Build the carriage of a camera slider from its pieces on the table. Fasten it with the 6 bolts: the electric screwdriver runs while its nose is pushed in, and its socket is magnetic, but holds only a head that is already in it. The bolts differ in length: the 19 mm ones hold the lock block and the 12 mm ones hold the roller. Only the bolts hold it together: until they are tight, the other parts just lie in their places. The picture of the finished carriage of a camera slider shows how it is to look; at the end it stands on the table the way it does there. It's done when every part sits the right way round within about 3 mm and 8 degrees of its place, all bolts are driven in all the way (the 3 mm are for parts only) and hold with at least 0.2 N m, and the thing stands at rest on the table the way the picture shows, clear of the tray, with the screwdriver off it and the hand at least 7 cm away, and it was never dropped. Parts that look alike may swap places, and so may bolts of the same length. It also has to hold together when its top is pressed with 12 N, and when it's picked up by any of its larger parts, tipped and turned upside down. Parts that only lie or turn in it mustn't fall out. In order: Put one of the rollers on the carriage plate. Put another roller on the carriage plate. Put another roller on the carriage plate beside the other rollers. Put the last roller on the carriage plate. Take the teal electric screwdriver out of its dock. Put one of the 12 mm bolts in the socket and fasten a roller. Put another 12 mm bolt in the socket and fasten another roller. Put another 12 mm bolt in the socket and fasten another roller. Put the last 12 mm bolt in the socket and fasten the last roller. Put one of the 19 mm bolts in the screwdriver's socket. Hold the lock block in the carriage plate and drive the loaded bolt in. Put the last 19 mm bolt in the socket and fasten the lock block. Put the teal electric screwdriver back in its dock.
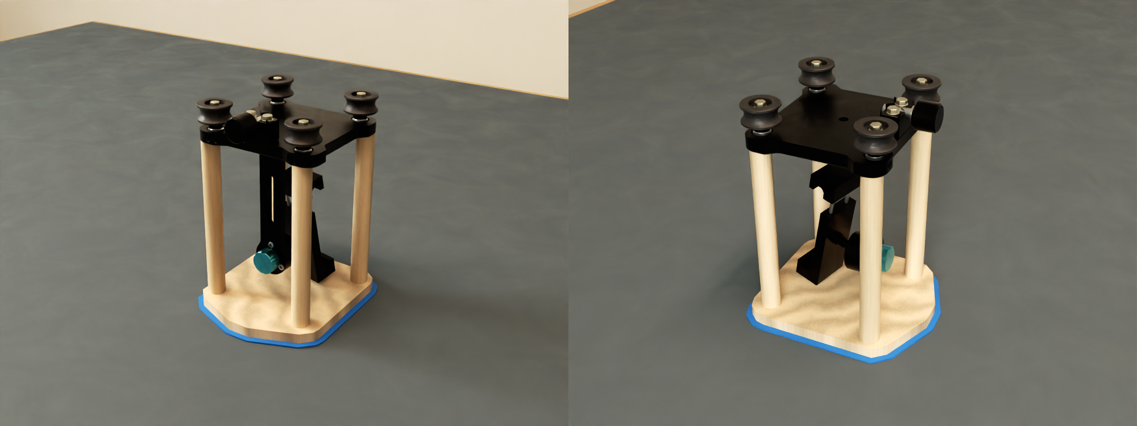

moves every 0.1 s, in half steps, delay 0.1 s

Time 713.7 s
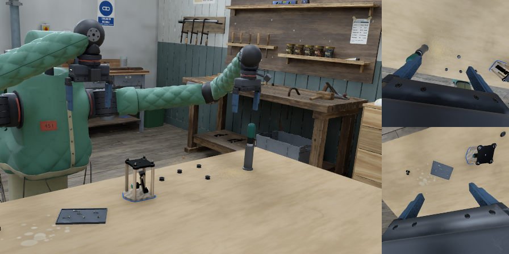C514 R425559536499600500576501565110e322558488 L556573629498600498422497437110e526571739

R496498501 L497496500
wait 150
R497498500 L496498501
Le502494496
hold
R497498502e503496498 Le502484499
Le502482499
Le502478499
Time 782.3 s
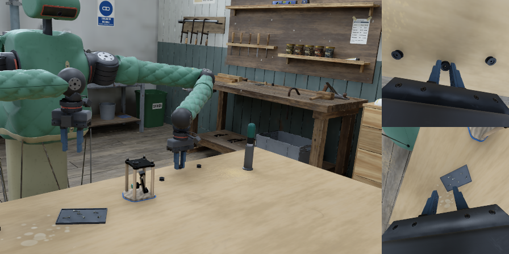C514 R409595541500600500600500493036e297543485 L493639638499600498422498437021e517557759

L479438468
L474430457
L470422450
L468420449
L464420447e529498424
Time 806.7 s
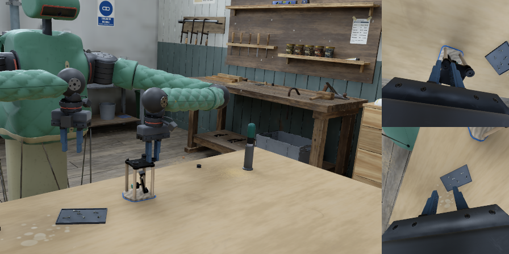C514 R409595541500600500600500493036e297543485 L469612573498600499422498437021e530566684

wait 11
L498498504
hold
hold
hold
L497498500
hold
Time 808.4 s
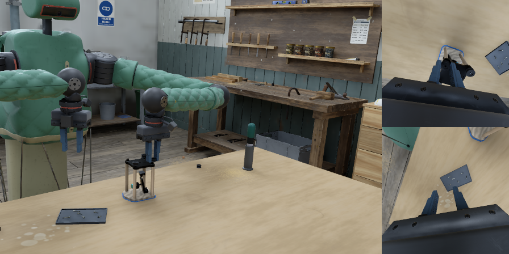C514 R409595541500600500600500493036e297543485 L469612574498600498422497437021e530566684

hold
L500496500
hold
L501496502
L500498503
L498498504
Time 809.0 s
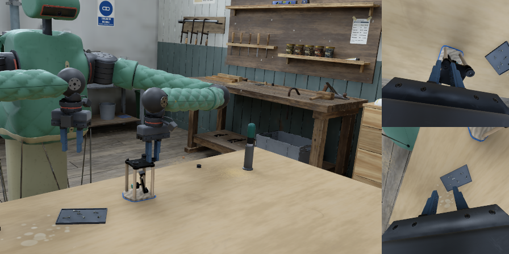C514 R409595541500600500600500493036e297543485 L470612574498600498422497437021e530566684

L495498504
L494498502
hold
L497498500
L498498497
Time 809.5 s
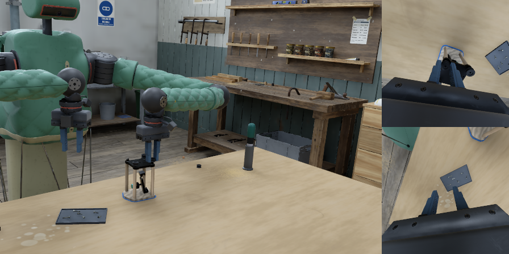C514 R409595541500600500600500493036e297543485 L469612574498600498422498437021e530566684

L499498498
L500498500
hold
L500498503
L500500503
L498502504
L498504504
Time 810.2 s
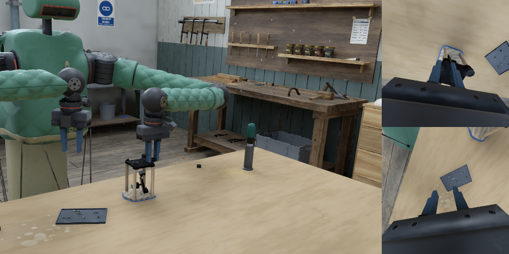C514 R409595541500600500600500493036e297543485 L469612573498600498422497437021e530566684

hold
L498502501
hold
L497502500
L498498501
hold
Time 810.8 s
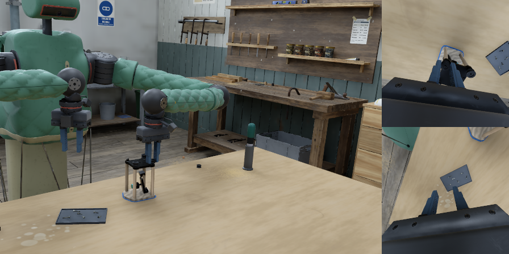C514 R409595541500600500600500493036e297543485 L469613574498600498422498437021e530567684

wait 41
L498498501500500500514
L498498501500500500513
hold
hold
L498496501
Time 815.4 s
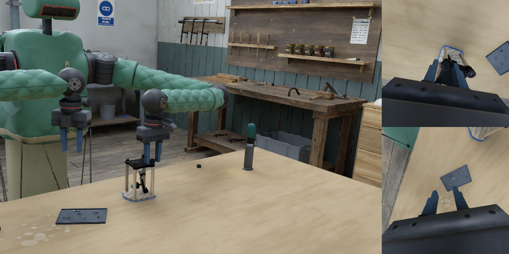C514 R409595541500600500600500493036e297543485 L469613574498600498422497437034e530567684

L498492501
L498486501
L498478501
L498474504
L504470512
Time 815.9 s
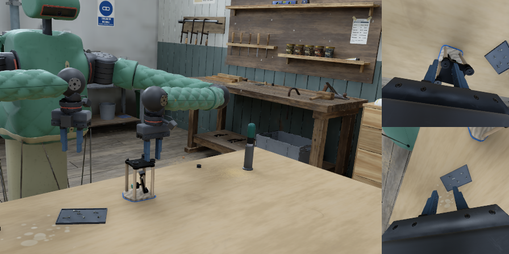C514 R409595541500600500600500493036e297543485 L469610574498600498422497437034e530566684

L511470522500500500504
L521476539
L531482556
L543490572
L549496583
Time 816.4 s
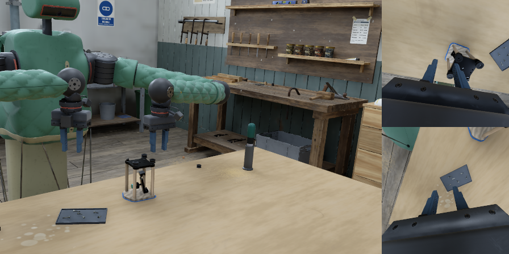C514 R409595541500600500600500493036e297543485 L475604584498600498422497437038e532563694

L551498587e495484605
L552498588
L551498586
L550500585
L552504588
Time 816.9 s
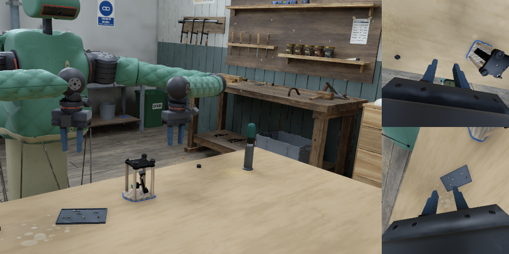C514 R409595541500600500600500493036e297543485 L489604607498600498422497437038e529558724

L550508588
L547516584
L545528581
L544538574
L543544572
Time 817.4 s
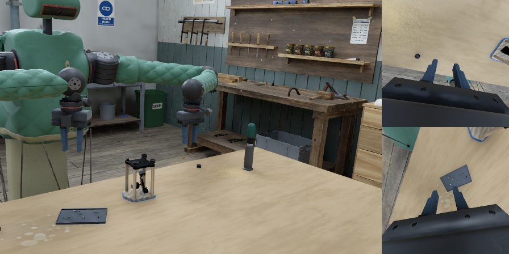C514 R409595541500600500600500493036e297543485 L503610630498600498422497437038e521553753

L539544570
L539546573
L535546568
L531542559
L526540545
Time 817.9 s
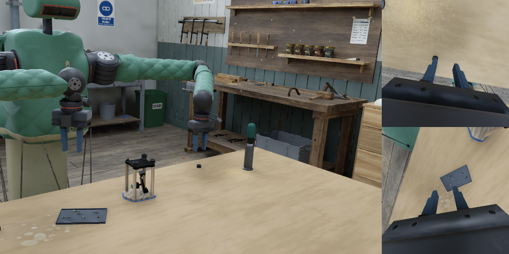C514 R409595541500600500600500493036e297543485 L514623649498600498422497437038e510547772

L517534530
L508526514
L502520506
L498514501
L497506500
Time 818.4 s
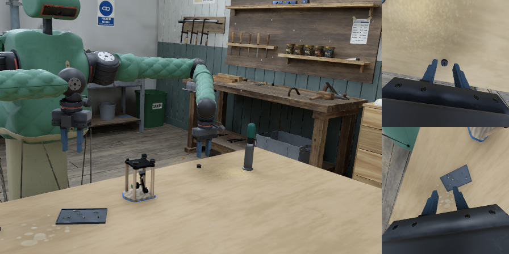C514 R409595541500600500600500493036e297543485 L518632654498600498422497437038e507545777

L497500500
hold
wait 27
L496498501
L494502502
L492508506
